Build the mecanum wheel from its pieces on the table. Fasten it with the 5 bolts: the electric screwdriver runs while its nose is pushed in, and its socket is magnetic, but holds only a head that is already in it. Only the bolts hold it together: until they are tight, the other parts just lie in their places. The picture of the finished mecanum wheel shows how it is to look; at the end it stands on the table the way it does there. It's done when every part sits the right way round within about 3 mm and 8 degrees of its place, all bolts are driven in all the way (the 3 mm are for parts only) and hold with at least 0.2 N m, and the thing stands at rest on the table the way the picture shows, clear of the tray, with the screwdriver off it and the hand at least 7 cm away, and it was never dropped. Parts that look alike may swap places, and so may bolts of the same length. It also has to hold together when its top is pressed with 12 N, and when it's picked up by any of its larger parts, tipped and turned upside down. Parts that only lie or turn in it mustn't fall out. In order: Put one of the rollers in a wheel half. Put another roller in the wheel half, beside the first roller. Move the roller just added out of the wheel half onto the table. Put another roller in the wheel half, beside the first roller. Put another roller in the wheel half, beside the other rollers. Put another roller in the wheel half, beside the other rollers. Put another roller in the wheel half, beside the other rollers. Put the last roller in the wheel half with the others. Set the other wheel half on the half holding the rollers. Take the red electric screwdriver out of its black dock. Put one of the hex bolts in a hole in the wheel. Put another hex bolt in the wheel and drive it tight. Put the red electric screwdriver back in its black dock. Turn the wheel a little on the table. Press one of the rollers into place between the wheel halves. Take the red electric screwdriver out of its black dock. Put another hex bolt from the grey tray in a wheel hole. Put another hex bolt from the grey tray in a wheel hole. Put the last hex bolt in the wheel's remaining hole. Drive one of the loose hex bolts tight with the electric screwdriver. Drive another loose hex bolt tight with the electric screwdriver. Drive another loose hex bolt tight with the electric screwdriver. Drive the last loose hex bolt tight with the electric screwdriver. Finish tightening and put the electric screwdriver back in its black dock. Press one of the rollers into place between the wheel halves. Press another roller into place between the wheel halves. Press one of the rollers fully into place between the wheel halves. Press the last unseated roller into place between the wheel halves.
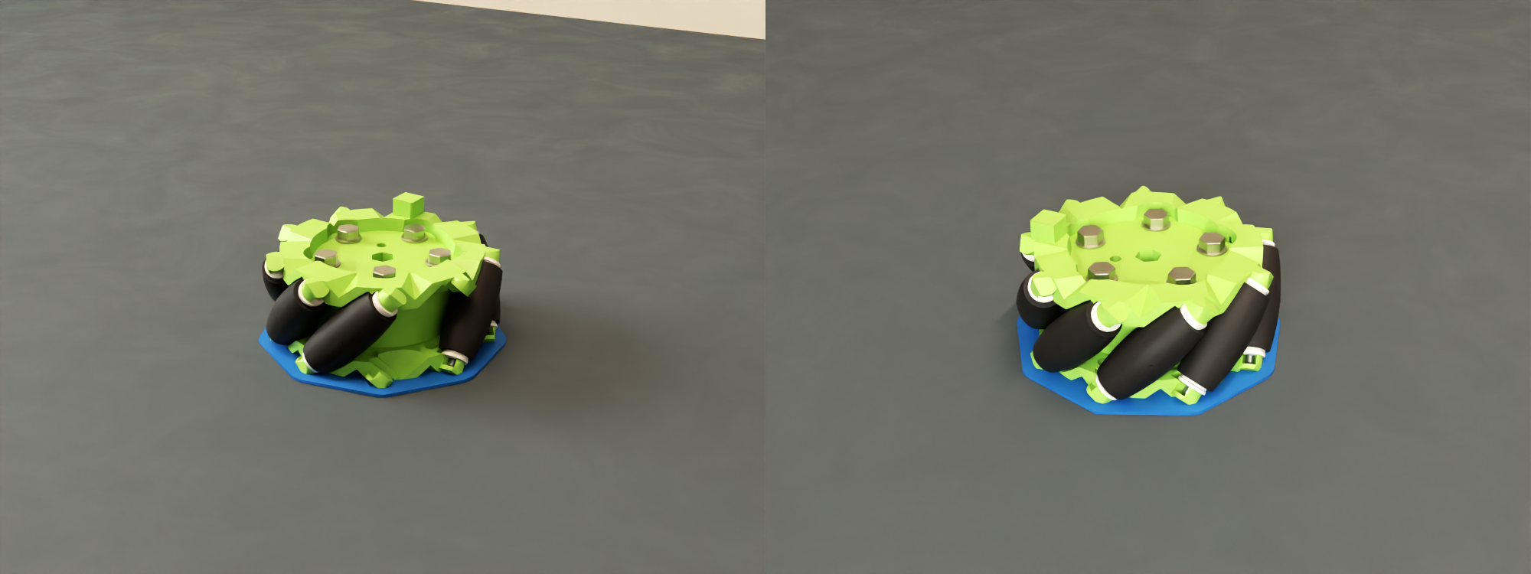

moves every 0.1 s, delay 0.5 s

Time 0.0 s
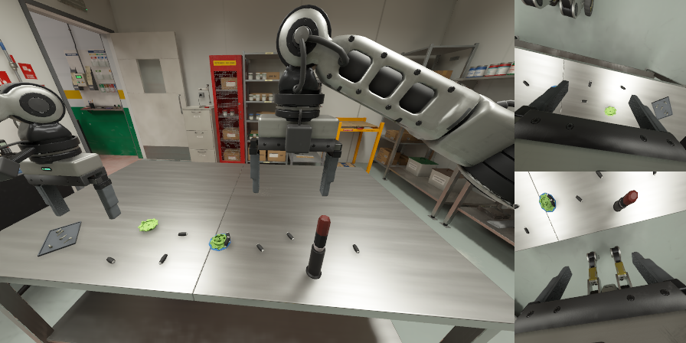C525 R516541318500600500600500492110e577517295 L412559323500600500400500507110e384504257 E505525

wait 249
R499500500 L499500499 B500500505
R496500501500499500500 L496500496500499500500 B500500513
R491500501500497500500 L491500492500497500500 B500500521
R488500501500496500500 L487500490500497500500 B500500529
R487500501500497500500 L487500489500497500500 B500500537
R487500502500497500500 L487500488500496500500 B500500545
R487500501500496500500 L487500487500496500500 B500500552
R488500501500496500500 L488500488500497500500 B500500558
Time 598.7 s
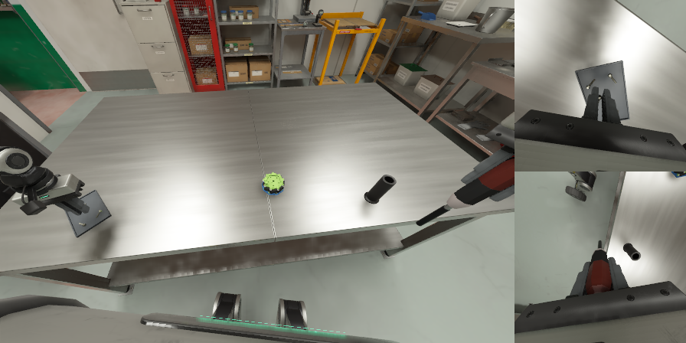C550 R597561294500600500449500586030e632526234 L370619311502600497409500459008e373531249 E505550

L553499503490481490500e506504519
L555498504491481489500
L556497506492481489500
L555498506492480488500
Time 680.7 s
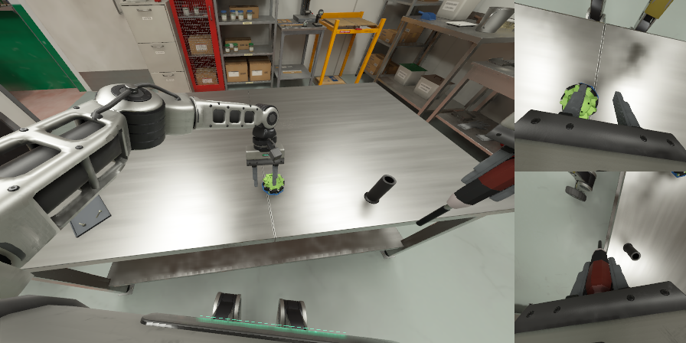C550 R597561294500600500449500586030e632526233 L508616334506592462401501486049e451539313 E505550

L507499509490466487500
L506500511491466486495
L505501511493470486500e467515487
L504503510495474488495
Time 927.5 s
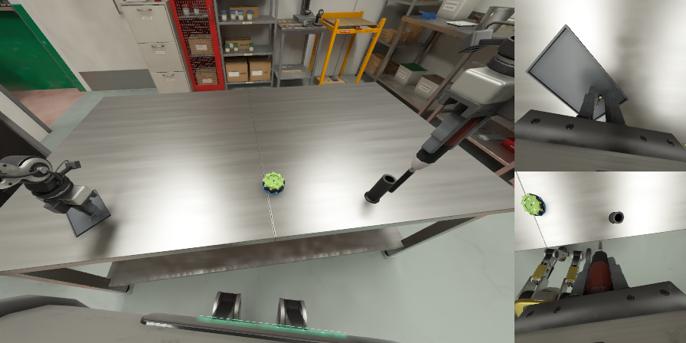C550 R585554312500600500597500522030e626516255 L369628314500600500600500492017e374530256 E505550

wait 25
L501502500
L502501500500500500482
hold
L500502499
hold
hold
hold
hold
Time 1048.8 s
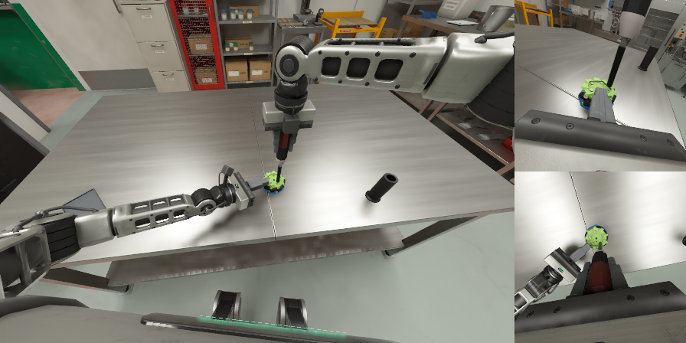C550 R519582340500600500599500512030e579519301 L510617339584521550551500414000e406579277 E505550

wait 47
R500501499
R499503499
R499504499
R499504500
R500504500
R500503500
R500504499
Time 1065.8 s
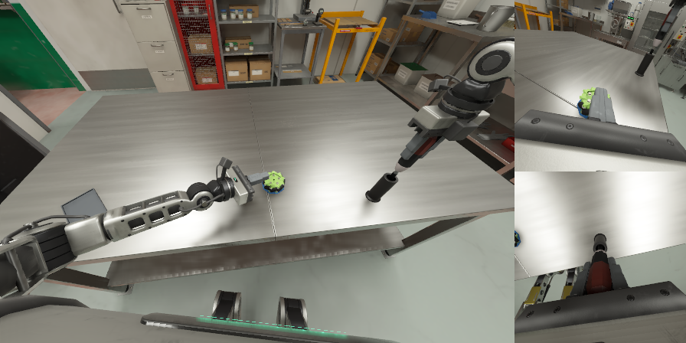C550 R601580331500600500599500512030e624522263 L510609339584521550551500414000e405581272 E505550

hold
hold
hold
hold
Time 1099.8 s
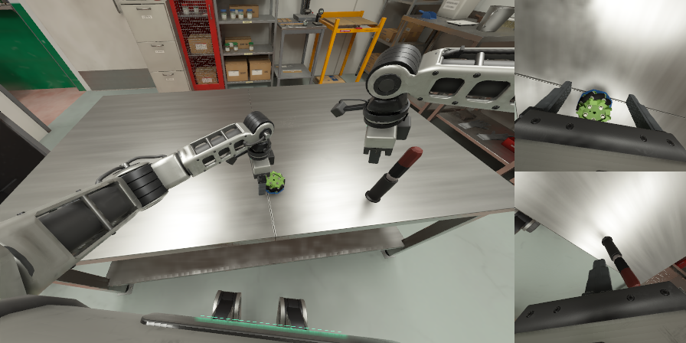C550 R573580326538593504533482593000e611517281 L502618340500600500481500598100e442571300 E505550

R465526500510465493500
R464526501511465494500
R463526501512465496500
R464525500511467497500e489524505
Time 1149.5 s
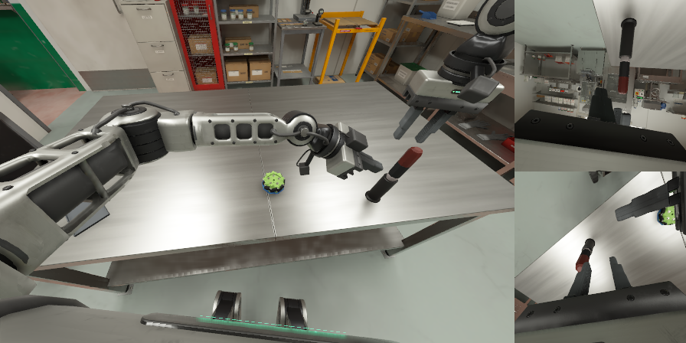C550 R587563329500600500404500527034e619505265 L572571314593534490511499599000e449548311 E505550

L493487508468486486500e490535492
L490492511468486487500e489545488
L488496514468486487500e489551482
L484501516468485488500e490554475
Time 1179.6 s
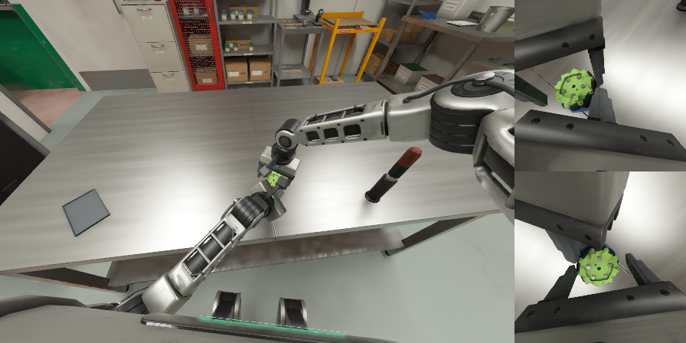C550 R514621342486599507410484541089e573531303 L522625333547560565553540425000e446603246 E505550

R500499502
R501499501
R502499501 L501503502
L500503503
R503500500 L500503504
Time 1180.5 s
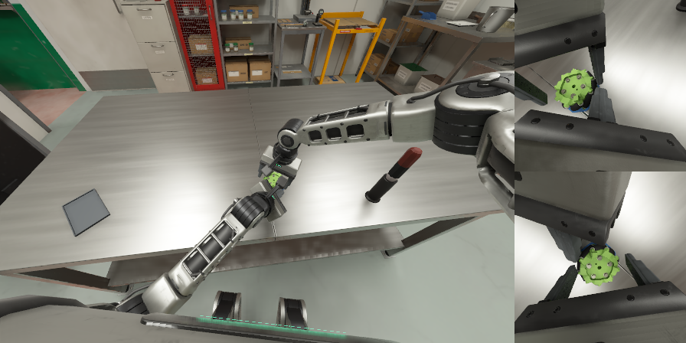C550 R515621342484598507410483540087e575531303 L522625333547560565552540425000e446603247 E505550

Le502500501
hold
L502505503e500500504
L501505504
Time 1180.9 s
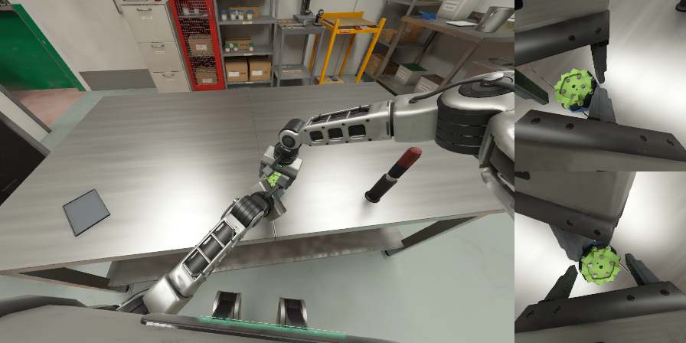C550 R515621342484598507410483540087e575531303 L522625333547560565553540425000e447603246 E505550

Le502500502
L501503503
L502502502e499499504
hold
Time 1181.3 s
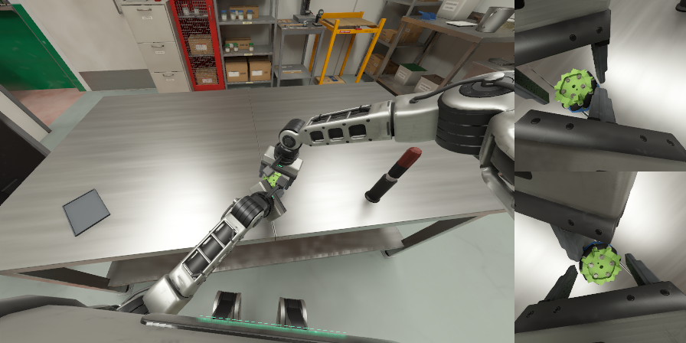C550 R515621342484598507410483540087e576531303 L522625333547560565553540425000e447603246 E505550

hold
hold
hold
hold
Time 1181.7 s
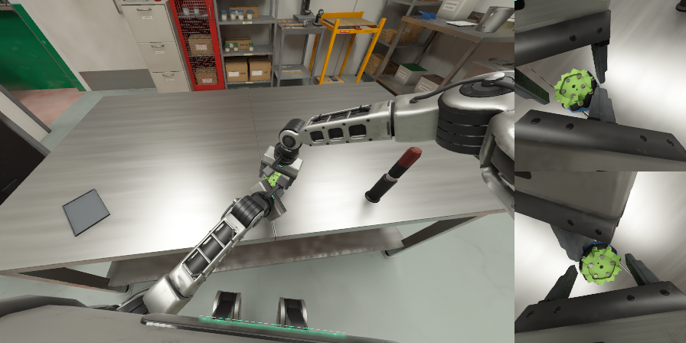C550 R515621342484598507410483540087e576531303 L522624333547560565553540425000e447603246 E505550

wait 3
L501502502
hold
L501501501
hold
L500501501
L500500500
L500499499
L499498498
L498497496
L498497494
L499495493e496501498
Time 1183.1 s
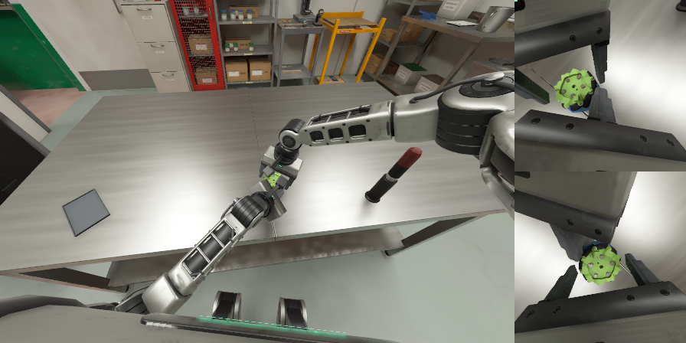C550 R515621342484598507410483540087e576531302 L522625333547560565552540425000e446603246 E505550

L499493491
L498491489e493500497
L497490487e489499498
L496489486
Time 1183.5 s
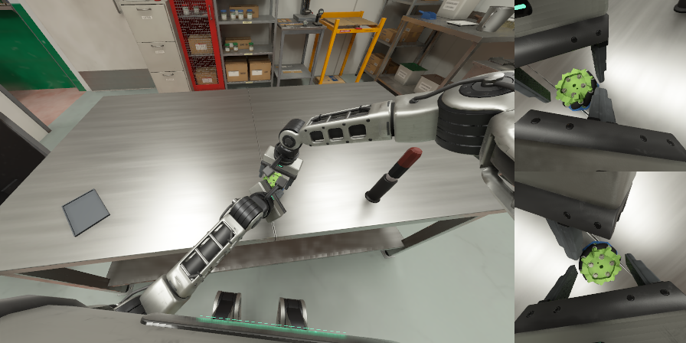C550 R515621342484598507410483540087e576531302 L521624332547560565552540425000e446603245 E505550

L496488485e490499498
L497491490
L499496497
hold
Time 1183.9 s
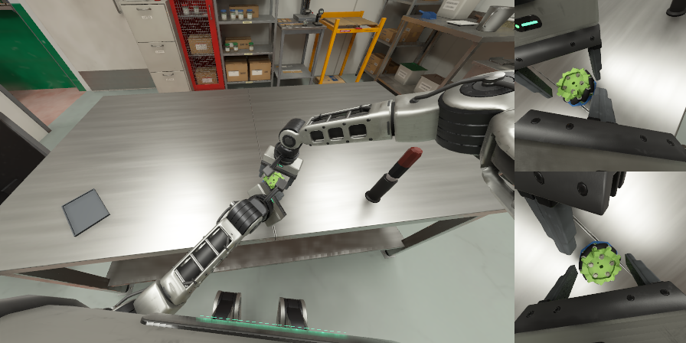C550 R515621342484598507410483540087e576531302 L520620327547560565552540425000e444603244 E505550

hold
L500500500
hold
hold
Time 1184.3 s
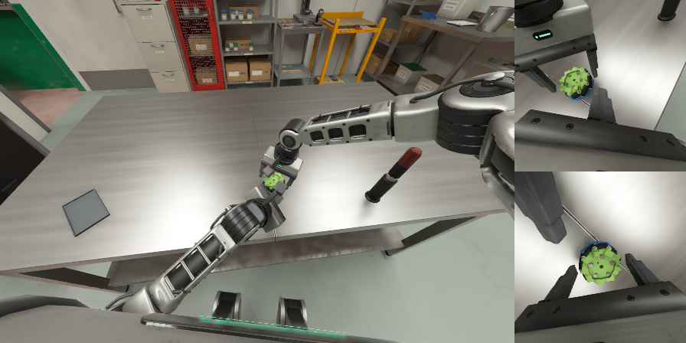C550 R515621342484598507410483540087e576531302 L519616322547560565552540425000e439602243 E505550

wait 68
L499497498
L497493496
L492487494499500501500
L488482494498500501507
L481481497495499503500e505501496
L474481502493498504509e515502495
L466485509490497506500e521501500
L460490515488497508504
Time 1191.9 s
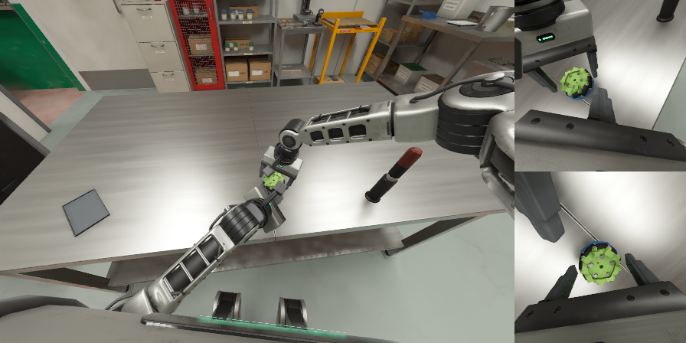C550 R515621342484598507410483540087e575531302 L518615322547560565552540425000e439602242 E505550

L457493518486497508500
L456494519486497508505
R499498500 L456494519486497508500
R499495500 L456494519486497509504
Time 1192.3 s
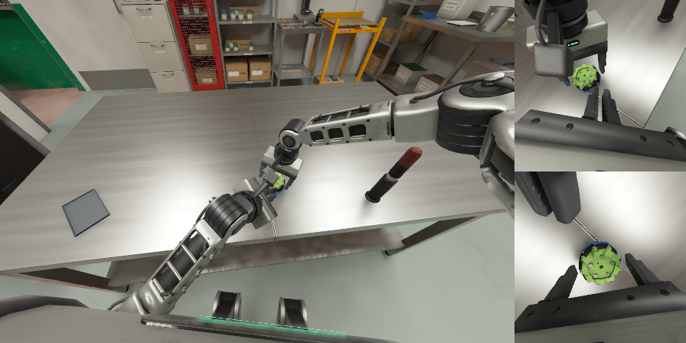C550 R515621342484598507410483540087e576531302 L509606321543567560552536423008e443603241 E505550

R500491500 L456493519486497509500
R501487500500502499505e501488500 L457492518486497509504e487485539
R503486500500506499500 L460492517487497508500e462477541
R504488501499511499497 L461493516488497508500e443468540
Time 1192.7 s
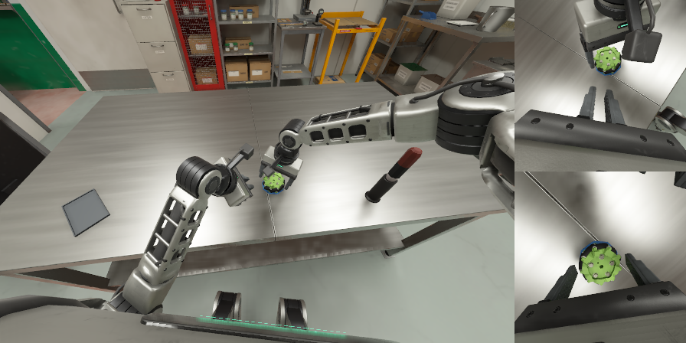C550 R515621342484598507410483540087e576531302 L492603327534581549552527419017e444602251 E505550

R508492502498518498500 L460494516488497508505e442461536
R512496503497525497500 L459493517487497508500e452457531
R516499503496531496506 L460492517487497507503e463458526
R517502503496534496500 L465492515489497506500e474463520
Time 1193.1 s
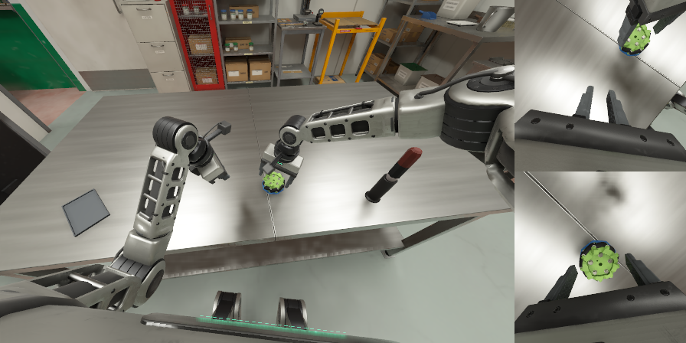C550 R515618342485599507410483541093e576528302 L474600335521593532552517416025e440597268 E505550

R517503503495535496504 L473494511492498505500e483472514
R516503503495535497500 L482496507494499504500e490481509
R514505503495531498500 L490498504
R511508502496525499500 L496499502
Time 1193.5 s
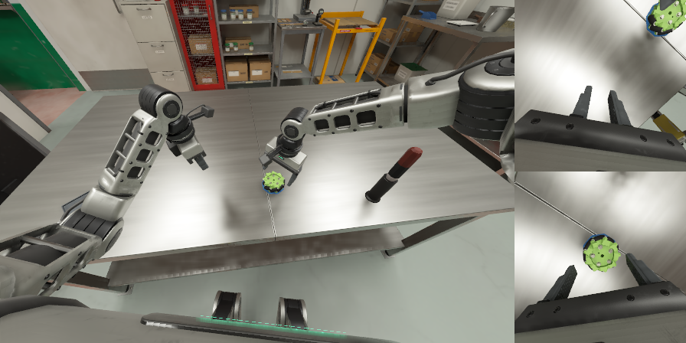C550 R519614342489599508423487563090e576524302 L457597342509599514554507416030e418581283 E505550

R508509501497517499500 L499500500500500500504
R504508501499509499500
R501505501500503500505 L500500500500500500497
R501502500500501500500
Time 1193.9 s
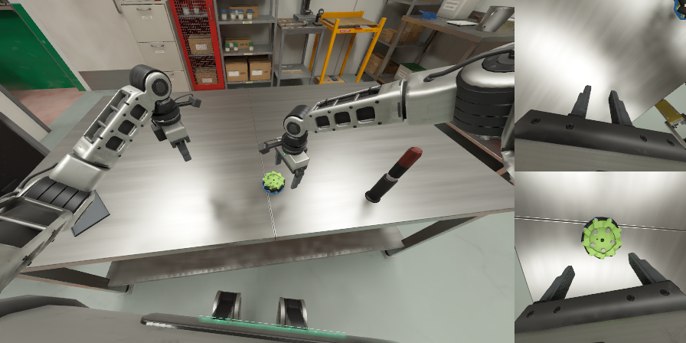C550 R526614344498600504464496593098e575523302 L444594347501600501557500418033e410568290 E505550

hold
R500500500500500500497
hold
hold
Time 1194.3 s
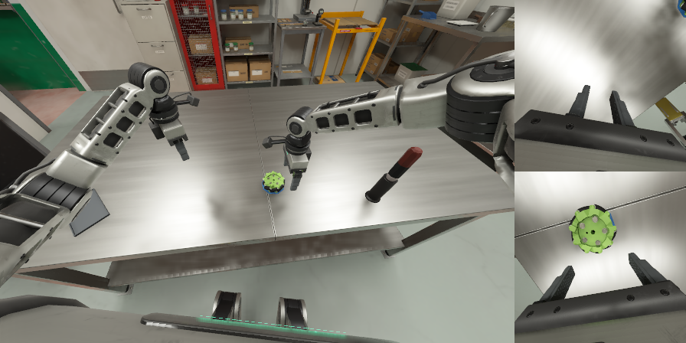C550 R529618344500600500491500600098e575526302 L443594347500600500557500418037e409567290 E505550

hold
hold
hold
hold
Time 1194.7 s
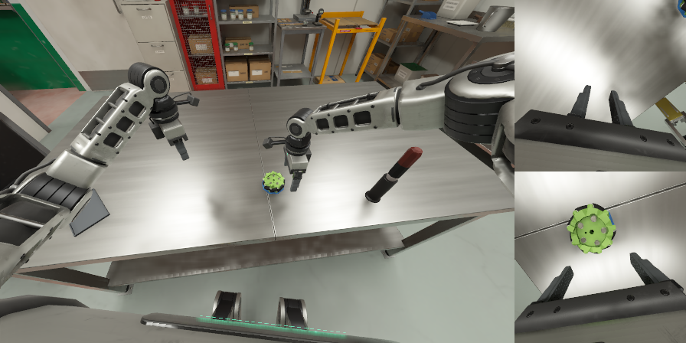C550 R530618345500600500492500600100e575526302 L443594347500600500557500418034e409567290 E505550

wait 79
R500497499
R501493499500499499493
R501490497502496497500
R501490494505491494485e502490499
R502493489508486490500e503492499
R503496486511481487480e502493499
R503498484515476485500e501495499
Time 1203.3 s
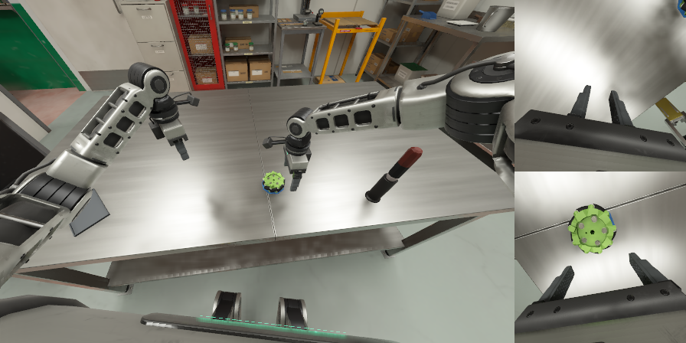C550 R530617344501600500491500600093e575525302 L443594347500600500557500418034e409567290 E505550

R503500483518474485481e503500499
R502501484520474487500e506507499
R500501484522473489480e509515499
R498500484523473492500e515525496 Le499499500
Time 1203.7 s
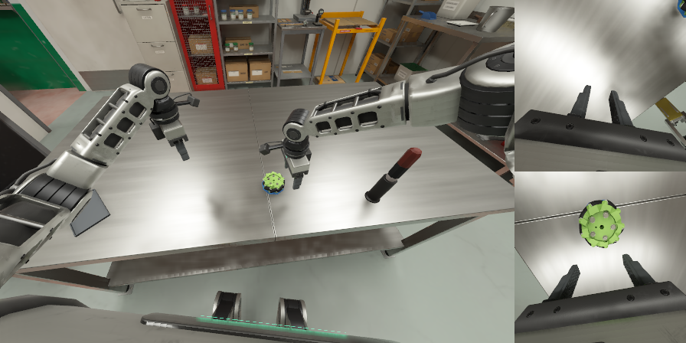C550 R530615341511599510475493597064e576523302 L443595347500600500557500418034e409568290 E505550

R496499485524474495488e520532493
R496500486522476497500e523535490
R495498488518480499495e521530488
R497499490513486500500e518525488
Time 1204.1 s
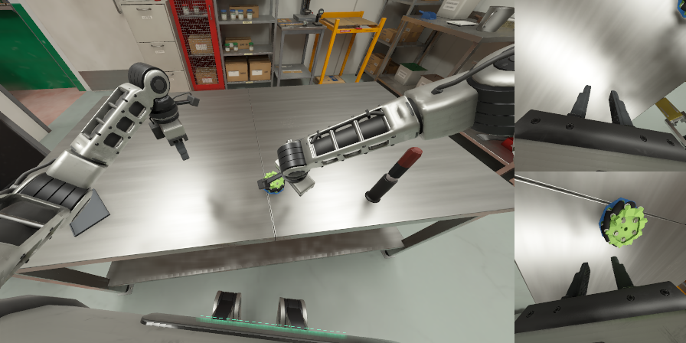C550 R532615333520586547434476571019e579525301 L443595347500600500557500418034e409568290 E505550

R498500494508491500500e514518490
R499500498504496500500 L500501500
hold
R500500500
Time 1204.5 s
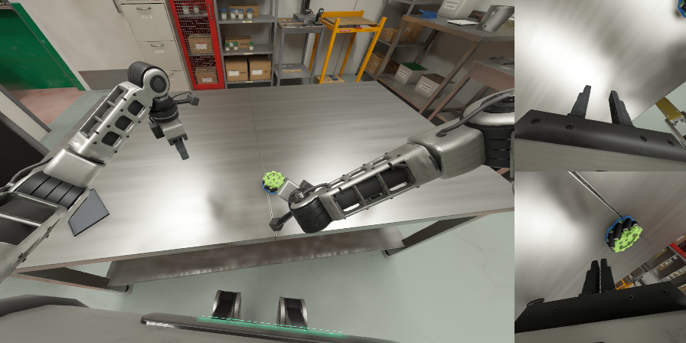C550 R530613327504568573415464539000e585534299 L443594347500600500557500418034e408567290 E505550

hold
hold
hold
hold
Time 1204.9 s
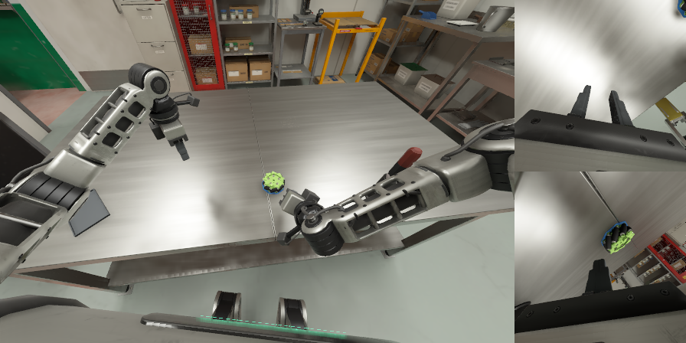C550 R529614325495560580412460525000e591542295 L443594347500600500557500418034e408567290 E505550

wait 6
L501500500500502500500
L503501500500506500500e497497501
L506501500500512500503e493490502
L510502499501520500500e492486503
L515503499501528500503e494485504
L518505498501534501500e495485506
L520505499502537500504
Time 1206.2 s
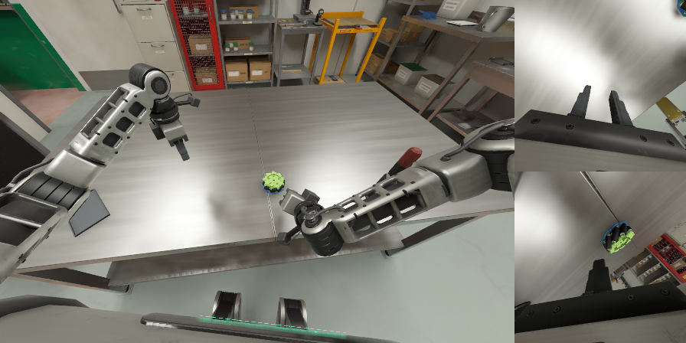C550 R529614325495560580412460525000e591542295 L444594347500600500555500417034e409567290 E505550

L521505498501539500500
L522505498501539499503
L522506499501539499500e506497506
L521506500501538499503
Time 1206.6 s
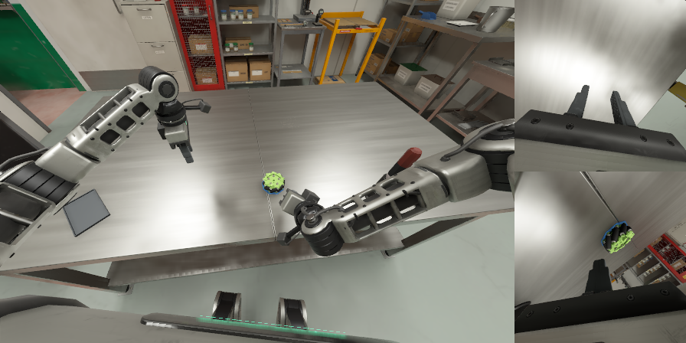C550 R529614325495560580412460525000e591542295 L449596347500600501524501403040e406562292 E505550

L521505500502538499500
L521505498501539499503
L520504498501539499500
L520504499501539499503
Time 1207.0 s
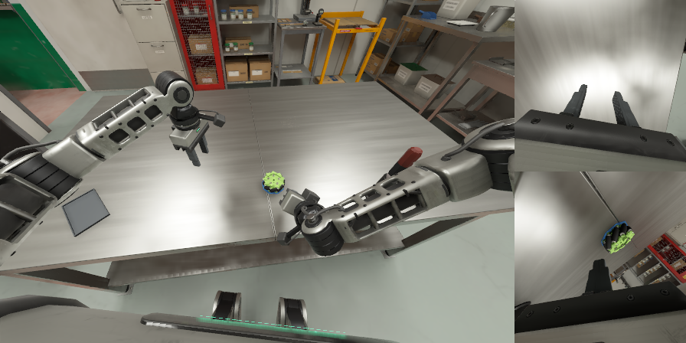C550 R529613325495560580412460525000e591542295 L458598346501600503468503405047e407559294 E505550

L521505500501539498500
L521506499500539498504
L521506498500538499500
L521505497500539499503e514495508
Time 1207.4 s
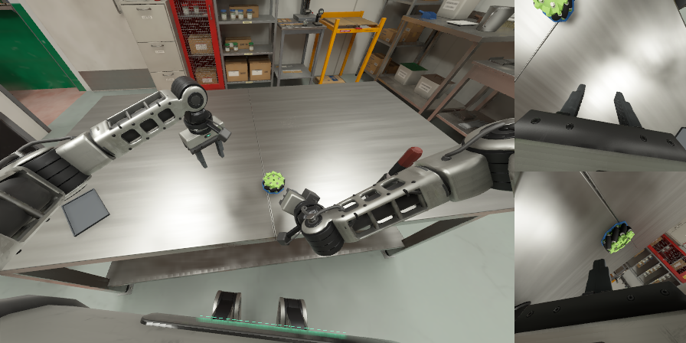C550 R529613325495560580412460525000e591542295 L467600346504600503421505439053e411558297 E505550

L521505497500539499500
L521505498500539498503
L521505499499539498500
L520505499499538499503
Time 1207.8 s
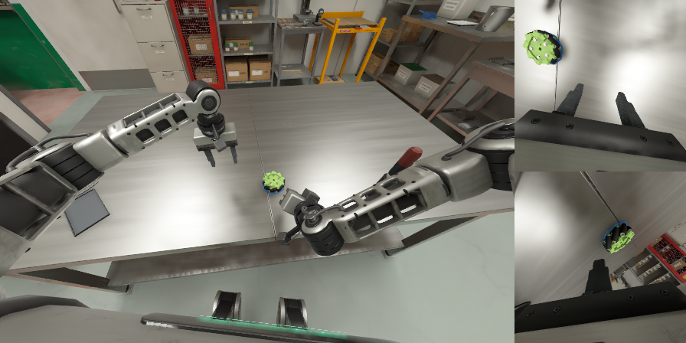C550 R529613325496560580412460525000e591542295 L476602345508600500401508492060e416558300 E505550

L520505498499538499500
L520505497499539499503
L519505497499539499500
L519505497499539499504
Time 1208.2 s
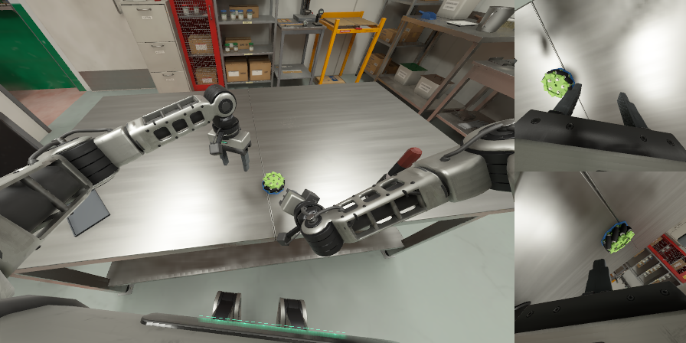C550 R529614325496560580412460525000e591542295 L486605344508599494416510554066e424557304 E505550

L519505498499539499500
L519505498499539500503
L519505499499539500500
L520505499499539500503e527492504
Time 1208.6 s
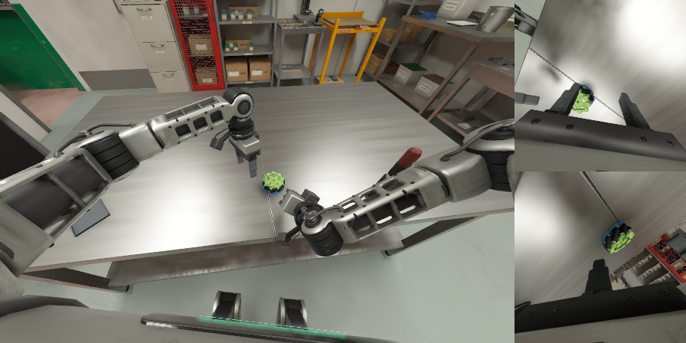C550 R529614325496560580412460525000e591542295 L494607344505599489453512587072e431556306 E505550

L519506499499539500500
L518505500499538500503
L518505500499538501500
L518506500500537501500
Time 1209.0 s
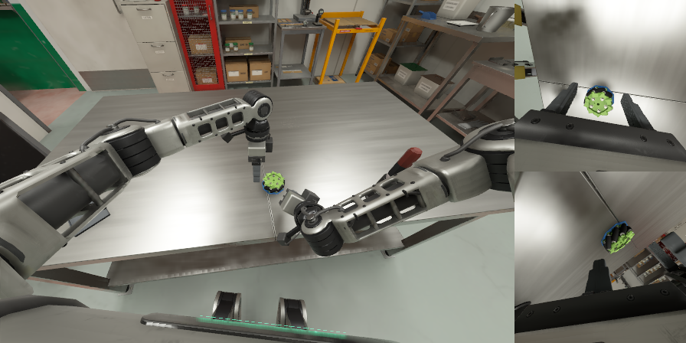C550 R529614325496560580412460525000e591542295 L502609343499599486508514599079e442555309 E505550

L516508500500532500500
L512511500500524500503
L508513499500515500500
L504512500500508500500
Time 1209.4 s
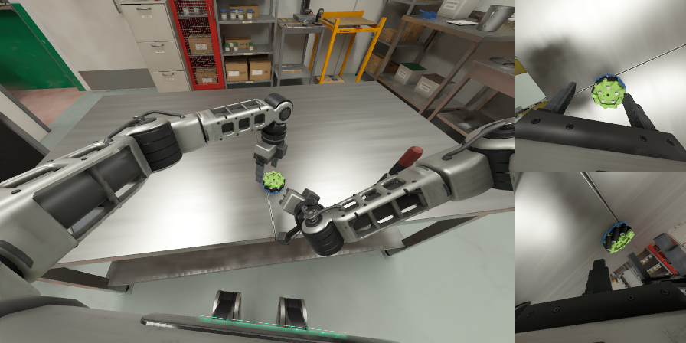C550 R529613325495560580412460525000e591541295 L510611342490599487560516578085e454551310 E505550

L501509501
L501507501
hold
hold
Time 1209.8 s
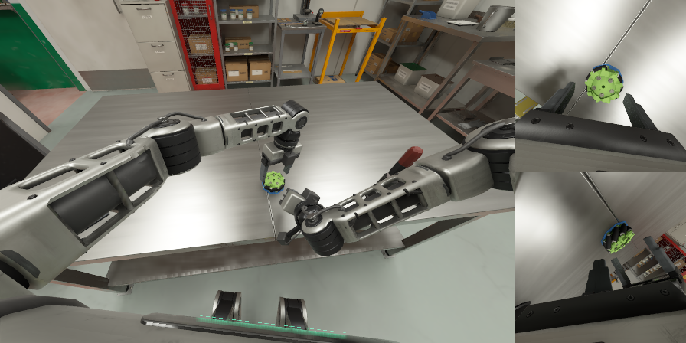C550 R529613325496560580412460525000e591541295 L516615342485599492587517546088e464551308 E505550

hold
hold
hold
hold
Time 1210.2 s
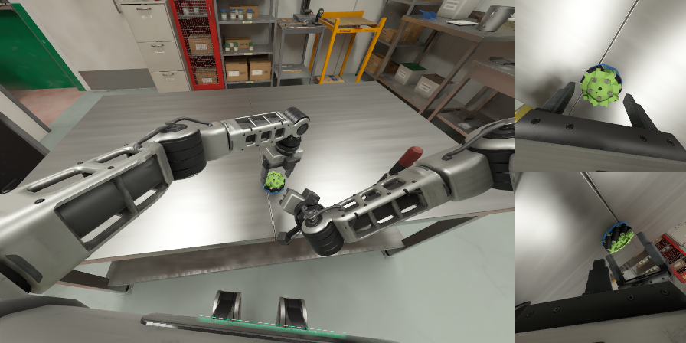C550 R529613325495560580412460525000e591541295 L517619343485599492589517542088e466552307 E505550

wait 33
L500501500
L500503500
L500504499
R500501501 L499504500
R500502503e502505497 L499503500
R499504505e504509495 L500502500500499500500
R499507509e504510495 L501501500
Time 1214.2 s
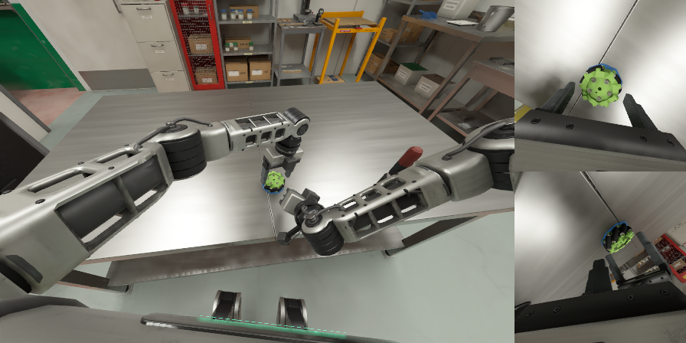C550 R529613325495560580412460525000e591541295 L517619343485599492589517543088e466552307 E505550

R499510512500499500500
R499512515
R498513515
R499512514e500511497
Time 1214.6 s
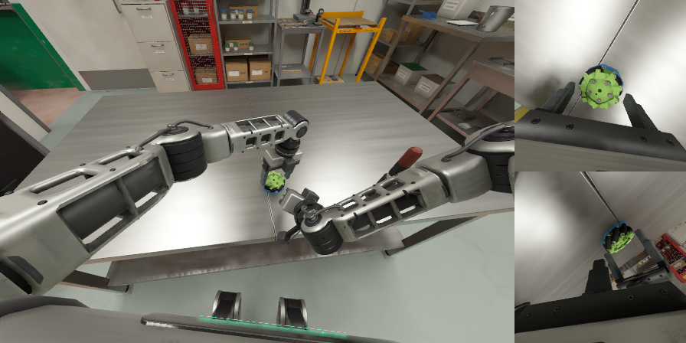C550 R529614326496560580412460525000e592543295 L517621342485599492589517543088e467553306 E505550

R500509512e503513494
R500506509
R500502506
hold
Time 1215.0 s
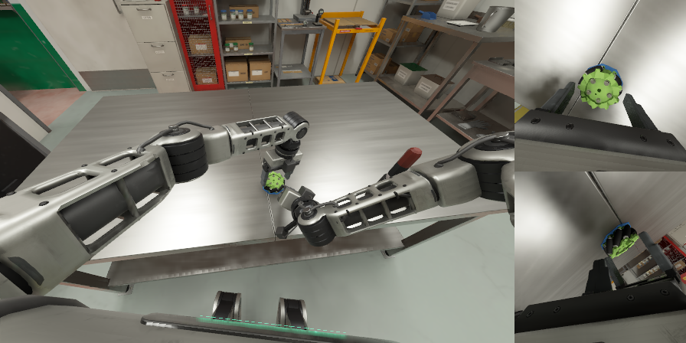C550 R529619331495560580412460525000e592546294 L517621342485599492589517543088e467554306 E505550

R500500500
hold
hold
hold
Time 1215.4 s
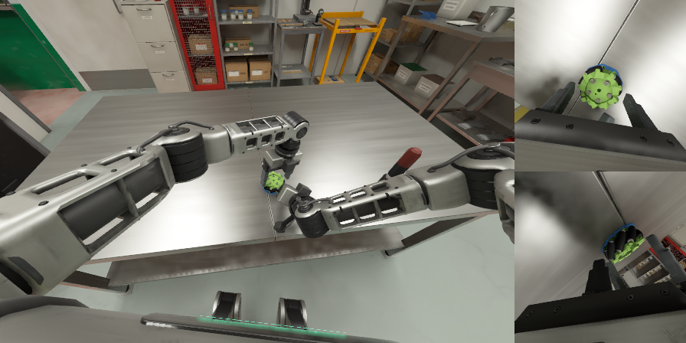C550 R528622336495560580412460525000e592550292 L517621343485599492588517543088e467554306 E505550

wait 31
R500501501
hold
R499502502
R498503503
R498504503
R498503502
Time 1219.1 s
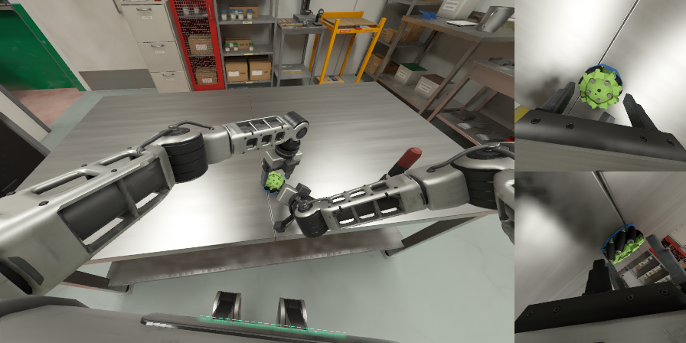C550 R528622336495560580412460525000e592550292 L517621343485599492589517543088e467554306 E505550

R498502502
R498502503
R498502503
hold
